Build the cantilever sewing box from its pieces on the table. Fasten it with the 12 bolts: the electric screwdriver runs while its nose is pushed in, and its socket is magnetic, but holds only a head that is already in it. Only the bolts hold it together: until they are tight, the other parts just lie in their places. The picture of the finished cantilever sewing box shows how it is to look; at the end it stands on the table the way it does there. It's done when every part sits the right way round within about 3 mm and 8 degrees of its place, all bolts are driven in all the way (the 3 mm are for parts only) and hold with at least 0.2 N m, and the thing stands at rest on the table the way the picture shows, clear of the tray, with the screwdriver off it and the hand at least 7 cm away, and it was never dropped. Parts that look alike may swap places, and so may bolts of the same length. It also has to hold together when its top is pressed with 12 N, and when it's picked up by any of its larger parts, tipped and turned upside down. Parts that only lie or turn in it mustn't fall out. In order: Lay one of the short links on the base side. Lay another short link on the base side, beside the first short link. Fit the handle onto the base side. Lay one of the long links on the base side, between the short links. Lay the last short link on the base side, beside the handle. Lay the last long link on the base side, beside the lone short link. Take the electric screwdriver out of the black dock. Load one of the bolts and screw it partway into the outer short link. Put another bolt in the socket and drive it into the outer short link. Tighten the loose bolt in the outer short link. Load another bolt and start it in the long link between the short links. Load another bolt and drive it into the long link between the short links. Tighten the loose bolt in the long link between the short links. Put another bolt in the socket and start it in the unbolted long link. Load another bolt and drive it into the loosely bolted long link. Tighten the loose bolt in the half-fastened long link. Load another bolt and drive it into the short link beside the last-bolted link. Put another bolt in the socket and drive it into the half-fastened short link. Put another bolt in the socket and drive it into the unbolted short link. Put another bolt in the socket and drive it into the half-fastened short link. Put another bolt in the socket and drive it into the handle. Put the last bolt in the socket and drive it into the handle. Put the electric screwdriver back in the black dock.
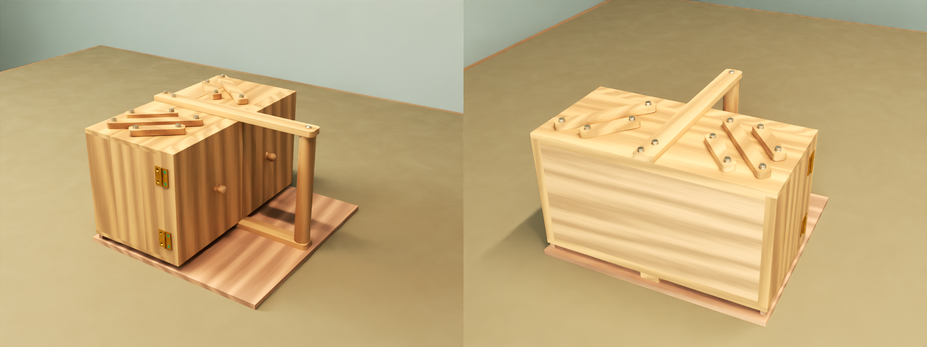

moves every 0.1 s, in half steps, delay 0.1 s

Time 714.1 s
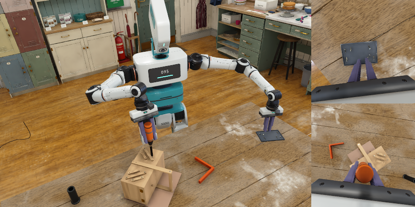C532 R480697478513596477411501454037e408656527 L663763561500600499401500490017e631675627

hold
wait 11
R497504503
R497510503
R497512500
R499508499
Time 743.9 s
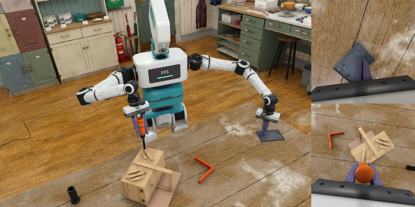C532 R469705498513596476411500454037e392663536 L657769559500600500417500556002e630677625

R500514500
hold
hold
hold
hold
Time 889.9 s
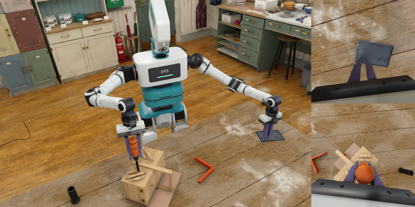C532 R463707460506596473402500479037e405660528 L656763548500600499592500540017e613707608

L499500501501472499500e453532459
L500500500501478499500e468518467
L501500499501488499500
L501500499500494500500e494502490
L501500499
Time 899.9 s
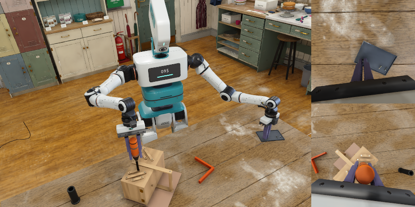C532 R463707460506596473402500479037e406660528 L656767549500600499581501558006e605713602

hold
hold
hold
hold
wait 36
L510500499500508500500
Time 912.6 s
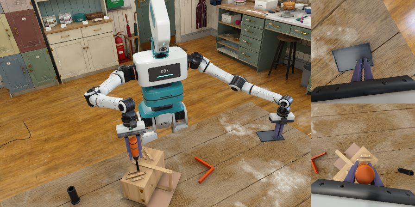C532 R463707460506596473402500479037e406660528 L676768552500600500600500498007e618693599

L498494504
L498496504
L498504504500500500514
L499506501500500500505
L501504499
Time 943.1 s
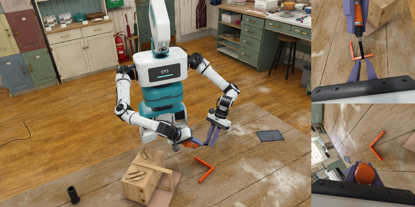C532 R542723492565570529424560525037e443683525 L558738508464588470436499577020e608704594

L532506527500502497500
R500498500 L551506533499508493500
R496494498499502501500 L566508535498518489500e527488540
R486480494496502504500 L582514534497528484500
R474460489492500509500 L592518534497534481500
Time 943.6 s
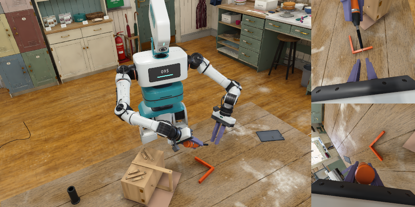C532 R541722492565571528424560525037e442682524 L571740516467590472444505582020e616702604

R460438485486500515500 L597516534497536479500
R445426480482500519500 L599514535497538479500
R428432473480500520500 L597514537500540479500
R414446467482500522500 L597516537501540480503
R403462460480502523500 L599516535501540480500
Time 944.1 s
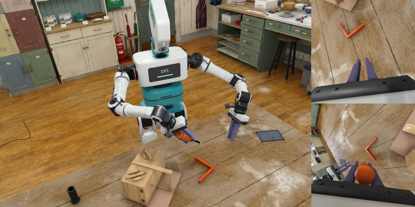C532 R526706486553584516415550517037e433668522 L598745526477595480478515597020e623694613

R398472457480500523500 L597518537501542480500
R396482459482500522500 L597518537502542482500
R396488459482500522500 L600518537502542482495
R395492457483500523500 L600518537504542483500
R395492457483500523500 L600516537505540485500
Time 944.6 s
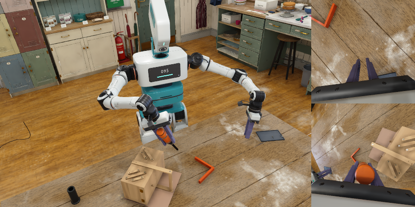C532 R498701474534594499406534509037e421660523 L625750536487599489520513597023e626688618

R395494460483500523500 L597516534505540485505
R396492461482500522500 L593520532506540486500
R393490461483500523500 L589522531506536486500
R395486460485500522500 L576528529505532488500
R403480463485500522500 L553536520503522492500
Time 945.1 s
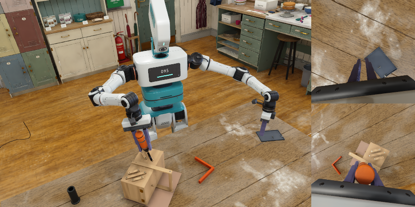C532 R469699463513598483401514505037e410657527 L651755546497600498554503584018e627686617

R415478468485502519500 L528542510503512495500
R435492478489502515500 L512534505
R454508485494500511500 L503522503
R478516493495500507500 L499512501
R494518500
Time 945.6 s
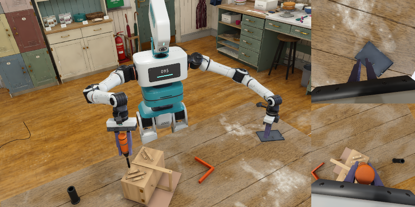C532 R450698456499596473400500505037e404656529 L656764548500600500561500579018e626688616

R500510500500500500500 L500500500
hold
hold
hold
hold
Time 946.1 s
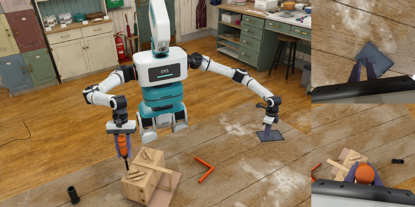C532 R450700456499596473400500505037e404657529 L656764548500600500561500579018e626688616

hold
hold
hold
hold
hold
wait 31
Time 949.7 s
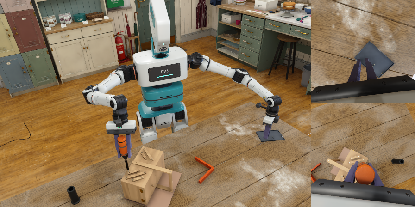C532 R450700456499596473400500505037e404657529 L656764548500600500561500579018e626688616

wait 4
R503500503
R505506506
R504508504
R501508501
R501504501
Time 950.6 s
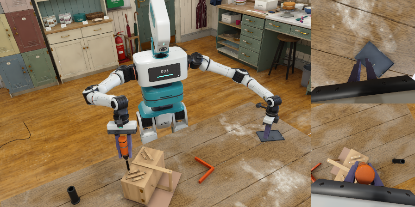C532 R451702457499596473400500505037e403657529 L656764548500600500561500579018e626688616

R501502501
hold
R500502500
R500504500
R500506500
hold
R500506500
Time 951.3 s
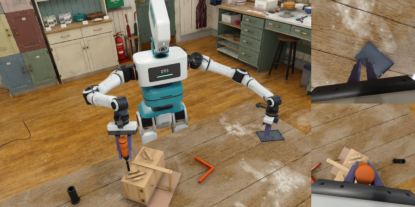C532 R451703457499596473400500505037e403658529 L656764548500600500561500579018e626688616

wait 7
R500502500
R501496499
hold
hold
R500500500
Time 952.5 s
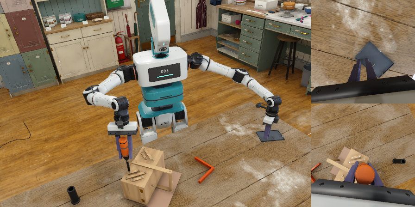C532 R451703456499596473400500505037e404658529 L656764548500600500561500579018e626688616

R500502500
R500504500
R499506499
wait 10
R500502500
R499496499
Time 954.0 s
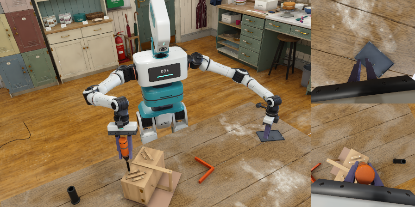C532 R451703456499596473400500505037e404658529 L656764548500600500561500579018e626688616

R499496499
hold
R501498501
R500500500
R500502500
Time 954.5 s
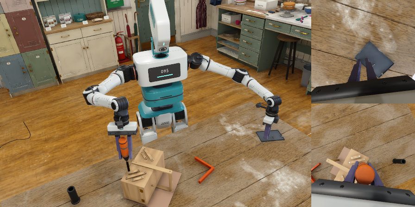C532 R451703456499596473400500505037e404658529 L656764548500600500561500579018e626688616

hold
R501500501
hold
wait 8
R500498500
R499500501
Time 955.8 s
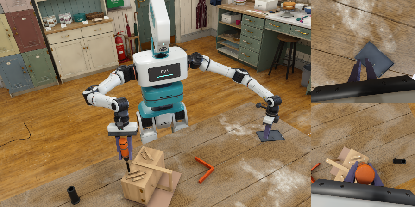C532 R451704456499596473400500505037e404658529 L656764548500600500561500579018e626688616

hold
R501500501
R501500501
R501500501
R500500500
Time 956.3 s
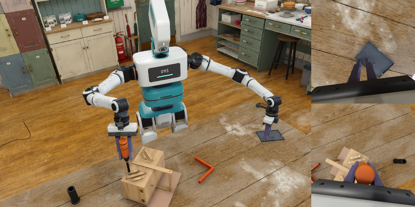C532 R451705456499596473400500505037e403658529 L656764548500600500561500579018e626688616

R500502500
hold
R501500501
hold
hold
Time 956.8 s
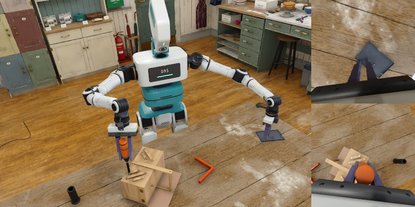C532 R451705456498596473400500505037e403659529 L656764548500600500561500579018e626688616

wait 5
R500504500
R500508500
R500510500
R500510500
R500510500
R500510500
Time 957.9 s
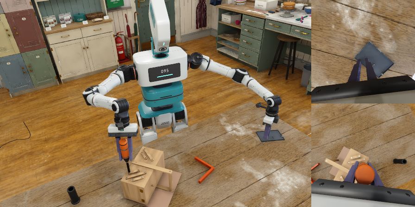C532 R451706456499596472400500505037e403659529 L656764548500600500561500579018e626688616

R500512500
hold
R500512500
hold
hold
